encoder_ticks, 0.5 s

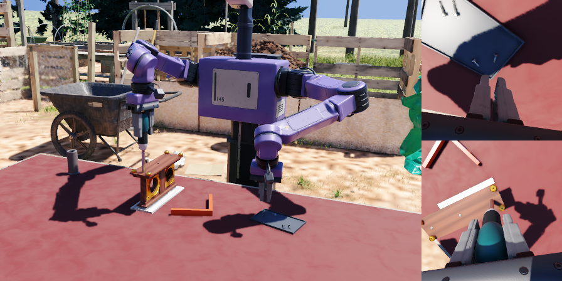R joints 112 13 67 58 84 105 -73, 617 -93 261, 1 0 -100, 98 -18 1, 35. L joints 93 55 69 97 -50 -96 -99, 465 266 65, -24 -6 -97, 23 -97 0, 11. Torso joints 720. Base. Camera 1642 650 593, -86 -43 -27, -45 89 2
3322,2196,2805,2703,3009,3246,1213,35,3101,2675,2838,3153,1475,961,924,11,720,0,0,2048

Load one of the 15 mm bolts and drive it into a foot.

3355,2185,2802,2678,3015,3292,1177,25,3065,2656,2827,3114,1448,1014,915,11,720,0,0,2048
